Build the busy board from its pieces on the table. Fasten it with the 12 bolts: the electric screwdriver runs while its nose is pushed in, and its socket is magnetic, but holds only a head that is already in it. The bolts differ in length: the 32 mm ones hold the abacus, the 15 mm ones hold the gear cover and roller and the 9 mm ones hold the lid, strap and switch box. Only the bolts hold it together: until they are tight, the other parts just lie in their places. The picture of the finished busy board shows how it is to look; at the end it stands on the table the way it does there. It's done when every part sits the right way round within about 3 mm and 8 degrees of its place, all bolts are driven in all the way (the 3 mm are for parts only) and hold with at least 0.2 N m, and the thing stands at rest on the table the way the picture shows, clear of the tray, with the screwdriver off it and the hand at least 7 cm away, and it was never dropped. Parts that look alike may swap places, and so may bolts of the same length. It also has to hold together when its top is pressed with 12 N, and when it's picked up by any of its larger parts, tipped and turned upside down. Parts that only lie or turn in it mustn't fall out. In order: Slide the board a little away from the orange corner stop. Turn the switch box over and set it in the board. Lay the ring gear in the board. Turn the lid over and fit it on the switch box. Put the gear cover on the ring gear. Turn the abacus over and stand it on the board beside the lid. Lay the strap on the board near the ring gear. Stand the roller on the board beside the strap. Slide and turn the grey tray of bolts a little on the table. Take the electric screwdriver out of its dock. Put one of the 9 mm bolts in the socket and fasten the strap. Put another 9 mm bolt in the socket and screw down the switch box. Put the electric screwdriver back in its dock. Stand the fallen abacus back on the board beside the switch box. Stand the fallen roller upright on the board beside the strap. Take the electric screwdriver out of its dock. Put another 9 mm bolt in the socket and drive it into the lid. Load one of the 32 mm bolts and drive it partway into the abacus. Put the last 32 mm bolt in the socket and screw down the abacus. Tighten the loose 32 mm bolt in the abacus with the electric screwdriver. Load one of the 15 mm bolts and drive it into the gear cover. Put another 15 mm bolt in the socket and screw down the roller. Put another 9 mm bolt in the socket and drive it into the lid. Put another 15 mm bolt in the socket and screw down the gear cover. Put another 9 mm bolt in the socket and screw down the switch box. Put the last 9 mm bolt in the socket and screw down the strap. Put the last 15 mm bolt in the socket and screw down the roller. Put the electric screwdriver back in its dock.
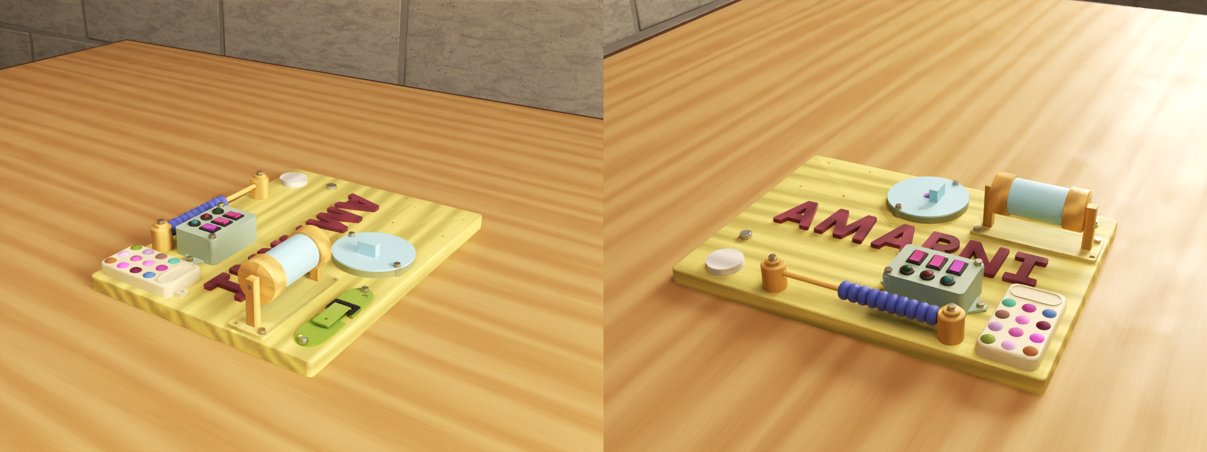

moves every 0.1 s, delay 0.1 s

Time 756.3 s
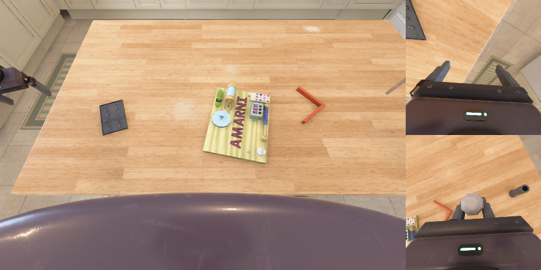C562 R663596361516582555596501471034e634549254 L355628354491597524405499469110e377548267 E500562

R461499500495489499500 L522507499496514502481
R455499501495486499500 L526509500496517502500
R452499501495485499500 L527510500496518502489
R451498500495485499500 L528509501496518502500
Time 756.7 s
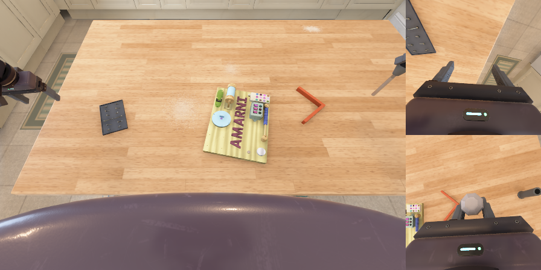C562 R648596362509585552599497487034e634549255 L364631354493598521401495489091e378548269 E500562

R450498499495485500500 L529509501496518502491
R450499499496485500500 L529509501497518502500
R450499499496485500500 L529509501497518502491
R449497500496485500500e494497519 L528509501496518502500e509498516
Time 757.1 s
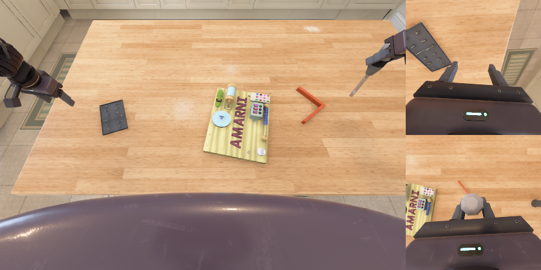C562 R627596362499589546599496510034e632549260 L377635355495598517402492517073e380548272 E500562

R449496501497485500500 L527509501496518501491
R449496501497485500500e493491520 L527507501497518501500
R450498500497484501500e492486519 L527507500497518501491
R450497500498484501500e491483518 L527508501497518501500e511503517
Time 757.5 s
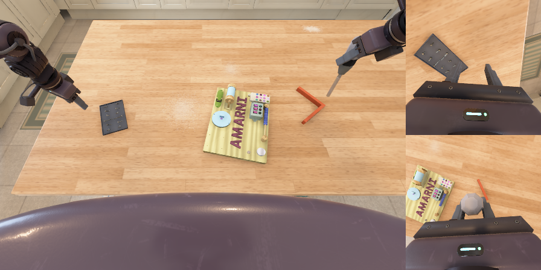C562 R604596362489591540594497533034e630548267 L389640356496599512410491544055e383548278 E500562

R450498498498485501500e490484518 L527509500496518501491
R450497499499485501500e488482518 L528507501496518500500
R450497499499484502500e487482519 L529507502497518500491
R451497499499485502500 L528508500497518500500
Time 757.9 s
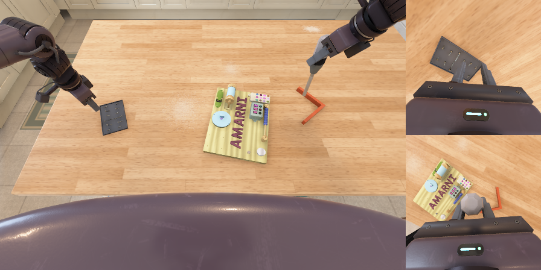C562 R582595363479592533584500554034e626539274 L401643357498600507426494567037e387548284 E500562

R451497499499485502500 L529508500497518500491
R451498499500484503500 L528509501497518500500
R452497498500484503500e483495522 L527508502498517499493e518500518
R453496498500485503500 L525507502498516499500
